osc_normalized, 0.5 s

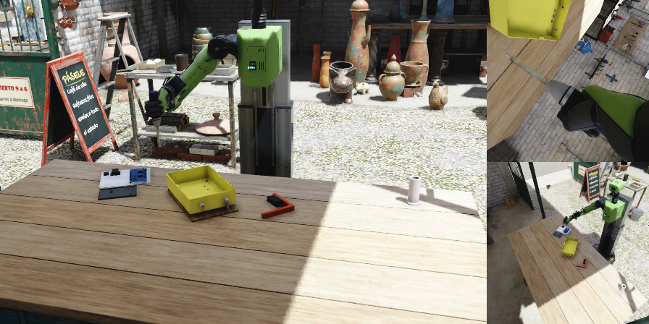R 532 -387 1083, 60 -79 -16, 77 62 -15, 0, tips 37 66 101, 20 35 72, 5 34 71, -9 30 67. Base. Camera 2254 360 1590, -91 -19 -37, -19 98 -3

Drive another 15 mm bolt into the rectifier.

[0.093, 0.146, -0.014, -0.014, -0.014, 0.067, 1.00, 0.000, 0.000, 0.000, 0.000, 0.000, 0.000, 0.000, 0.000, 0.000, 0.000, 0.000, 0.000, 0.000, 0.000, -0.353]
